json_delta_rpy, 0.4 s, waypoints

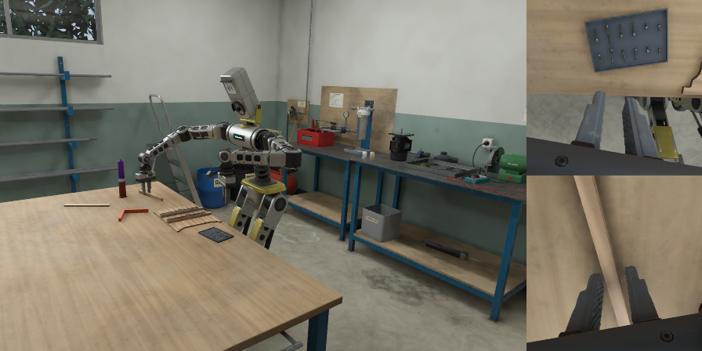R 484 -461 25, -1 0 -100, 97 24 -1, 25. L 369 314 173, -1 0 -100, -18 -98 0, 20. Base. Camera 1178 1722 708, -57 -79 -25, -82 58 3

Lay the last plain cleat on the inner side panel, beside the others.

{"right": {"position": {"x": 0.0, "y": 0.0, "z": -12.0}, "rotation": {"roll": -0.1, "pitch": -0.2, "yaw": 0.1}}, "left": {"position": {"x": 0.2, "y": -0.4, "z": -0.4}}}
